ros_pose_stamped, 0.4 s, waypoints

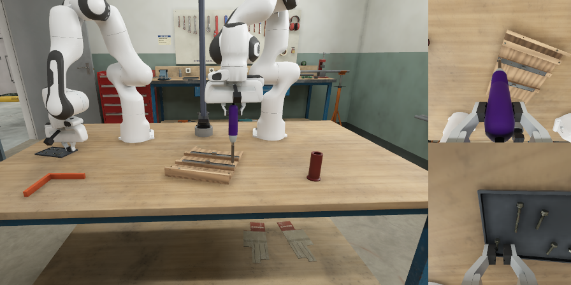R 233 -618 778, 0 9 -100, -29 -95 -9, 10. L 478 107 993, 0 1 -100, 0 -100 -1, 33. Camera 1343 5 1186, -94 4 -33, 4 100 0
right_pose: {position: {x: 0.2332, y: -0.6185, z: 0.7775}, orientation: {x: -0.988, y: 0.145, z: 0.004, w: 0.045}}
right_gripper: {position: 0.0097}
left_pose: {position: {x: 0.4781, y: 0.1072, z: 0.9934}, orientation: {x: -1.000, y: 0.000, z: 0.000, w: 0.003}}
left_gripper: {position: 0.0333}

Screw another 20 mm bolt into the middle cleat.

right_pose: {position: {x: 0.2330, y: -0.6175, z: 0.7760}, orientation: {x: -0.989, y: 0.146, z: 0.009, w: -0.001}}
right_gripper: {position: 0.0098}
left_pose: {position: {x: 0.4781, y: 0.1071, z: 0.9945}, orientation: {x: -1.000, y: 0.000, z: 0.000, w: 0.003}}
left_gripper: {position: 0.0001}
